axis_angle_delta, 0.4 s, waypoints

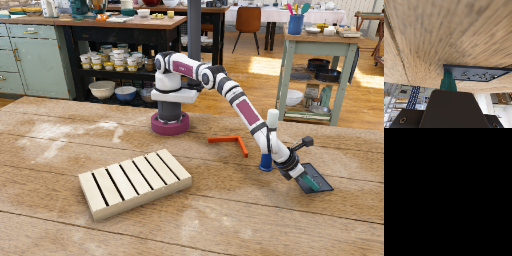R 313 567 778, -25 65 -71, -93 -36 1, 0. Camera 1113 360 1376, -86 -20 -47, -23 97 0

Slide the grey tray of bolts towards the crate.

position: 2.6 0.6 -0.1; rotation: -0.16 -0.09 -0.98 7.8
